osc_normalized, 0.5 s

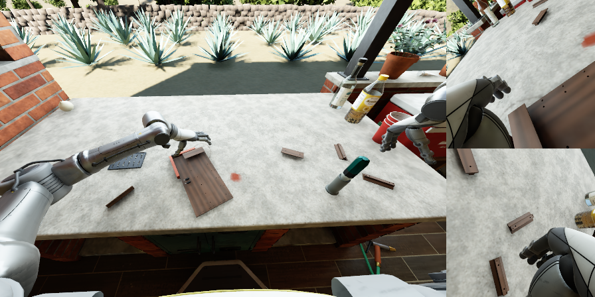R 439 -619 192, -46 -30 -83, 88 -6 -47, 104, tips 9 -10 133, 25 112 135, 6 113 135, -11 113 131. L 634 123 25, 1 -1 -100, -46 89 -2, 104, tips 6 39 115, 25 -142 112, 7 -142 112, -11 -143 108. Base. Camera 135 -5 560, 69 -3 -72, -4 -100 0

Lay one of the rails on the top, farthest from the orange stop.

[0.317, 0.374, -0.202, 0.469, -0.112, 0.528, -1.00, 0.000, 0.000, 0.000, 0.000, 0.000, 0.000, 0.000, 0.000, 0.000, 0.000, 0.000, 0.000, 0.000, 0.000, 0.000, 0.000, 0.000, 0.000, -1.00, 0.000, 0.000, 0.000, 0.000, 0.000, 0.000, 0.000, 0.000, 0.000, 0.000, 0.000, 0.000, 0.000, 0.000, 0.000]
